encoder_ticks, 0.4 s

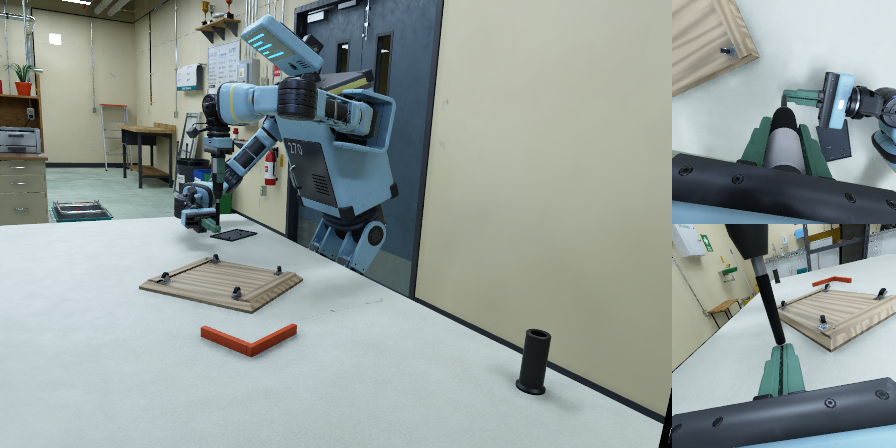R joints 59 15 -61 71 -56 53 -93, 451 90 78, -17 97 -17, 99 17 0, 2. L joints 120 29 -97 107 96 -85 77, 450 100 235, -1 0 -100, 0 -100 0, 31. Torso joints 450. Base. Camera 966 1506 419, -55 -81 -20, -83 55 6
2722,2223,1358,2858,1409,2655,995,2,3411,2384,943,3264,3143,1081,2920,31,450,0,0,2048

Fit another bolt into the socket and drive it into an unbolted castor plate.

2709,2214,1375,2844,1428,2671,967,0,3401,2383,937,3267,3130,1089,2918,0,450,0,0,2048
